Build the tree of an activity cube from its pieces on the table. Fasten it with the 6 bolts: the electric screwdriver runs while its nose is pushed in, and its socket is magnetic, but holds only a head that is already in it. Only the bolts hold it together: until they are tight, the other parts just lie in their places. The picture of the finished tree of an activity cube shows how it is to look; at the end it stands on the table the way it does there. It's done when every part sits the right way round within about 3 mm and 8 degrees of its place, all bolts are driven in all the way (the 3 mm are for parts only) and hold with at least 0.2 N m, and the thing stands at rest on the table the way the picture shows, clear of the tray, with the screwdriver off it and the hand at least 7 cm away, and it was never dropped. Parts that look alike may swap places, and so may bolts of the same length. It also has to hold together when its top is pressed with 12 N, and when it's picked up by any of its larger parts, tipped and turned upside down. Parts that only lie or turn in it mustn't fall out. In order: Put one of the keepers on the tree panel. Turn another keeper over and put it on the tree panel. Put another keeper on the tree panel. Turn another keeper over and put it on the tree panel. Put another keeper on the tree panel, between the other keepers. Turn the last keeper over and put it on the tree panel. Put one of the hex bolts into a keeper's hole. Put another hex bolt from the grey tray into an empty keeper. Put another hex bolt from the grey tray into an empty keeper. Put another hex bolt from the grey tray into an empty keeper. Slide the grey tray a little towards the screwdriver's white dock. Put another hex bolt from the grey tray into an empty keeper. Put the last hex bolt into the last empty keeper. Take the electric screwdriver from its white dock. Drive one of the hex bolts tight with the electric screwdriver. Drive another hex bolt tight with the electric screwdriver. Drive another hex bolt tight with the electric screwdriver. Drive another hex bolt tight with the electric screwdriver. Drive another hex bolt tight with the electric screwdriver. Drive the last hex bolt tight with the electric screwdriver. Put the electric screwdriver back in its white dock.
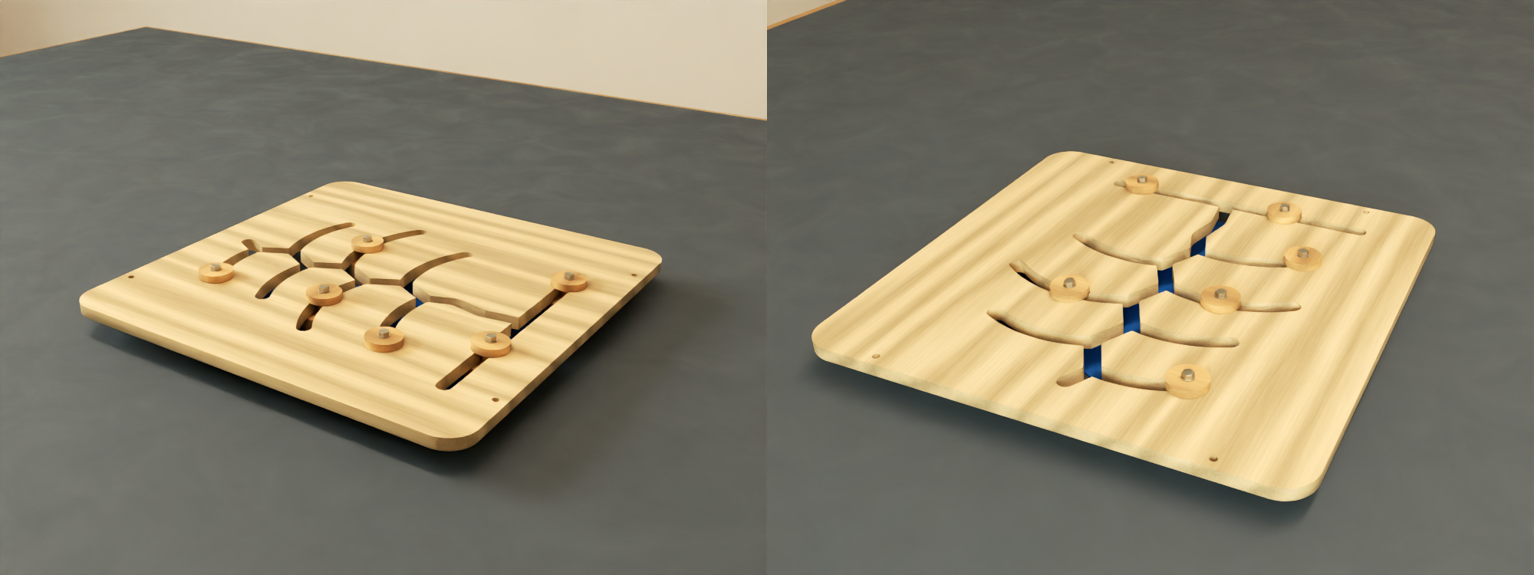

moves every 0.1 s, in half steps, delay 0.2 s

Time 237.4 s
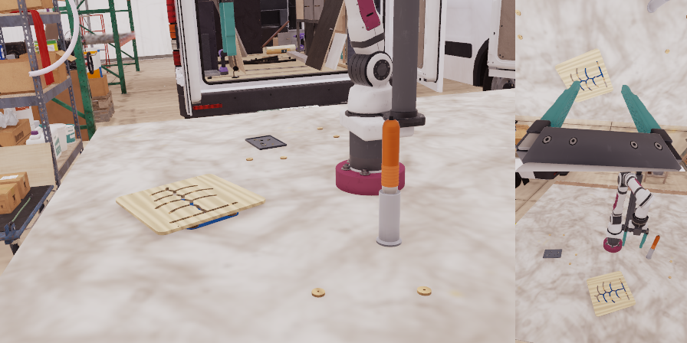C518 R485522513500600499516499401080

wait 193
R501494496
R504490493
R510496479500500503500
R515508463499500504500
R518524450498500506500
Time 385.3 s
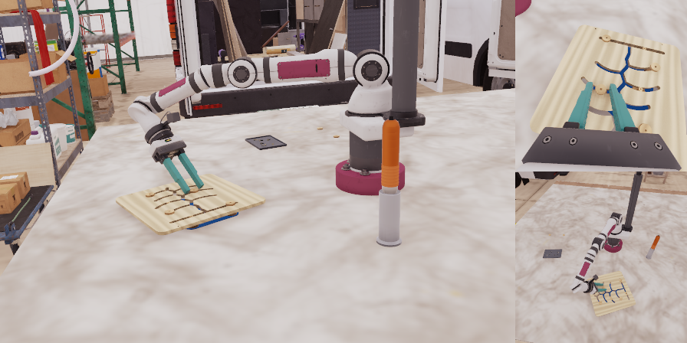C518 R456603540551571451430500429032

R510484513503504503500
R518482523505506504500
R529478540508510506500
R542478556511514509504
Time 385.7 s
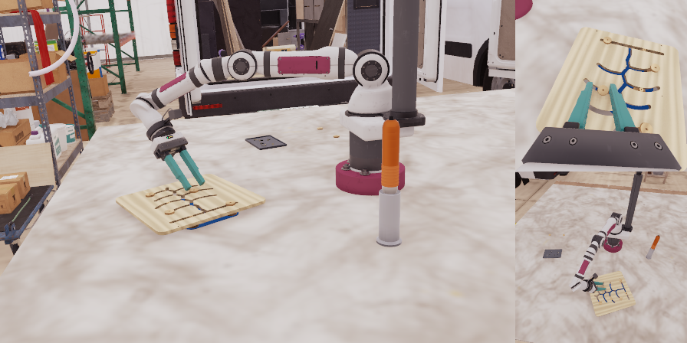C518 R457601542548572450428500430032

R554480569514518509500
R561484580515520510500
R562488581517522511500
R562492581518522510500
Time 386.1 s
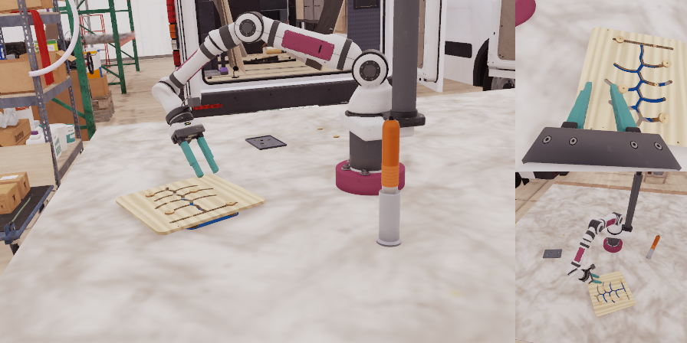C518 R467597555537579451420500440036

R564492583519520508500
R564494585519520508500
R564496585520522507500
R564498585520522504500
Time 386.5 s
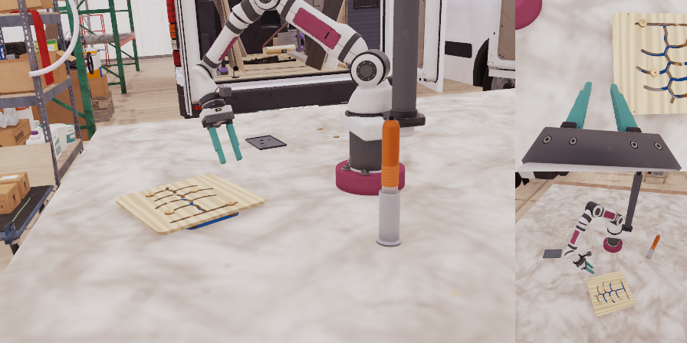C518 R481595573521587456411499454036

R564500585520522504500
R564500585522520505500
R567500585523520504500
R567502585523522504500
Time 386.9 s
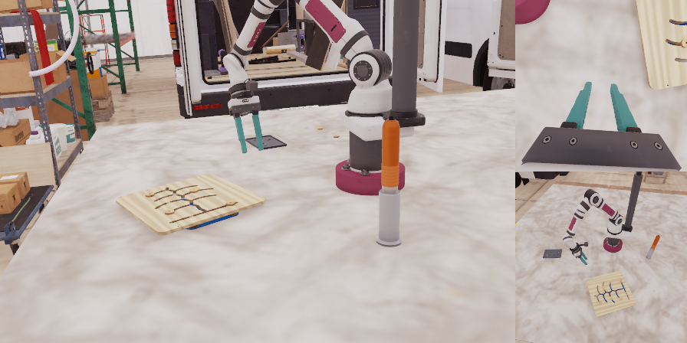C518 R495595591509594466404499471036

R568506586521522502500
R568508586523522501500
R567506588524524499500
R566504589524524499500
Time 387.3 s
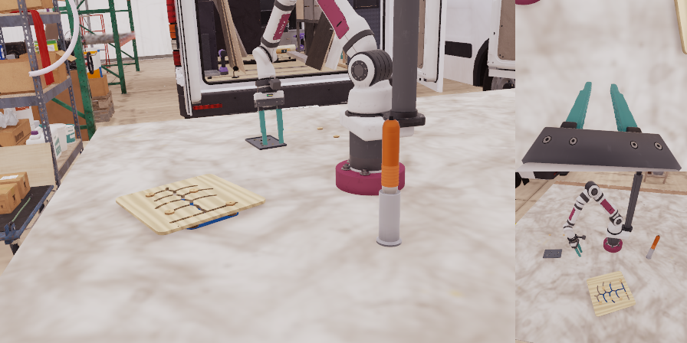C518 R509596609501598480401498487036

R566506589524522499500
R566508589524522497500
R567508591525524495500
R567508591525524495500
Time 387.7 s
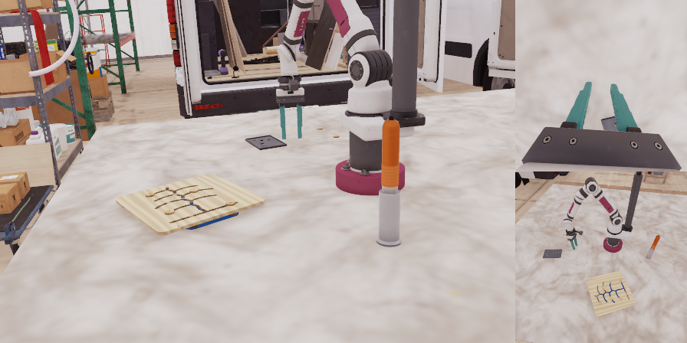C518 R524597628498600496400498505036

R570508591524524494500
R569506589524524494500
R569508589524524494500
R567512588522522492500
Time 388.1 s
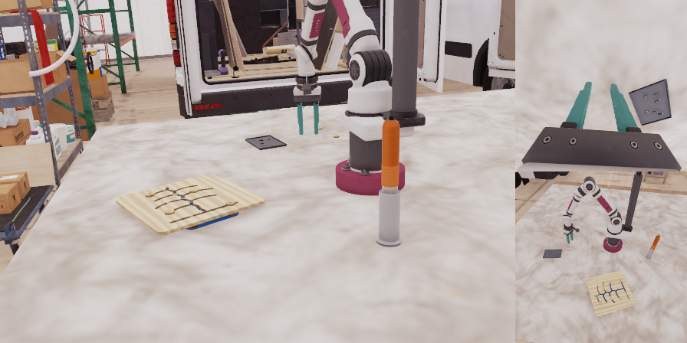C518 R539599647501599512403499522036

R562512581521520491500
R557512572519518493500
R548514561516516493500
R540516552514514493500
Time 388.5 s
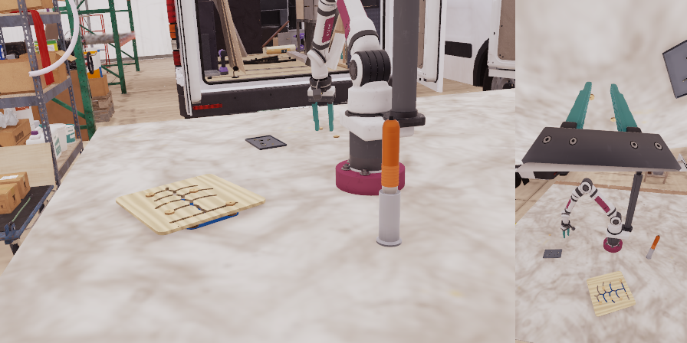C518 R552601664509596525407498538036

R531516541511510493500
R523516532510508495500
R513514522
R507510511504502498500
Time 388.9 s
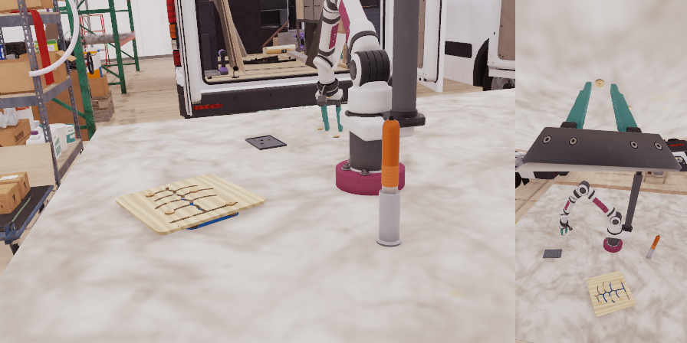C518 R560605674515594532411498546036

R503504505
hold
hold
hold
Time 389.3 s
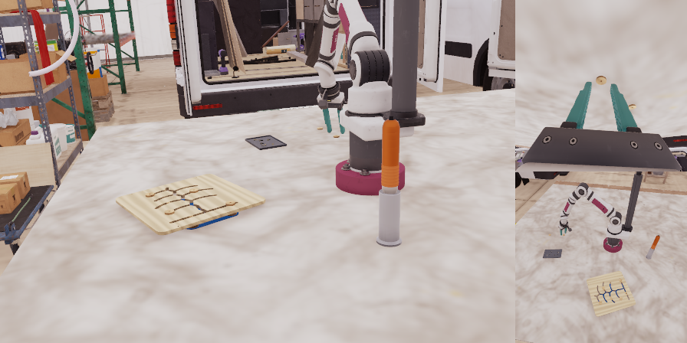C518 R561607676516593534412498547036

hold
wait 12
R500506500
R500512500
R500512500
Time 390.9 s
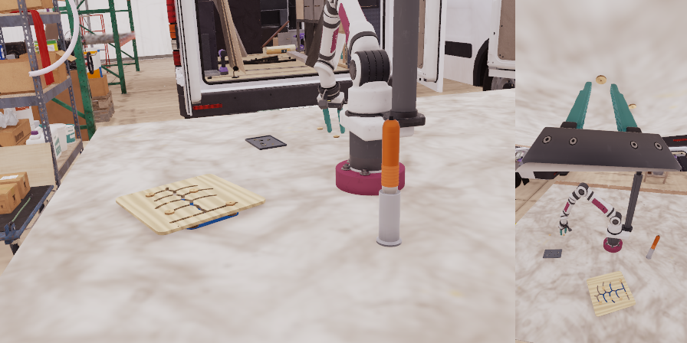C518 R561607676516593534412498547036

R502512501
R502514501
R500514500
R501514498
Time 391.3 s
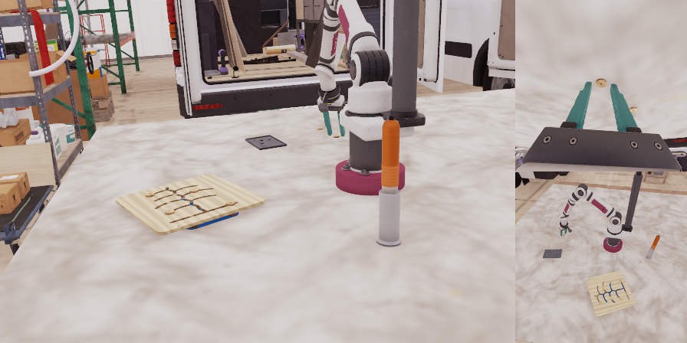C518 R562610676516593534412498547036

R500500500
hold
hold
hold
